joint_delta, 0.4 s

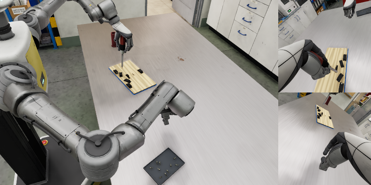R joints 58 71 -57 99 113 -62 -46, 620 -300 72, -4 0 -100, 19 98 0, 0, tips 18 39 122, 19 63 124, 7 47 80, -11 43 71. L joints 84 76 -77 134 79 -53 49, 548 158 192, -14 -5 -99, -81 58 8, 19, tips 16 -32 133, 20 -68 135, 5 -66 133, -11 -46 60. Torso joints 608. Base. Camera 327 -848 794, 22 70 -67, 95 -30 0

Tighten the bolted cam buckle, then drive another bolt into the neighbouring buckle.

R465588463604344669817500t500500500i500499500m500500499r500500500 L426618486595407548436485t496457478i502527489m501517491r500501500 T504
